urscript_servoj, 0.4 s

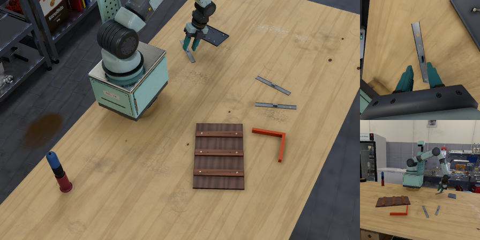R joints -77 60 1 99 14 42 105, 49 381 38, -24 -29 -93, 60 71 -38, 36. Camera 917 -1001 1465, -37 53 -77, 86 51 -6
servoj([-1.3478, 1.0407, 0.0120, 1.7292, 0.2489, 0.7346, 1.8393])
rq_move(157)

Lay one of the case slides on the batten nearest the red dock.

servoj([-1.5378, 0.9162, -0.0590, 1.9826, 0.2649, 0.2962, 1.9447])
rq_move(153)
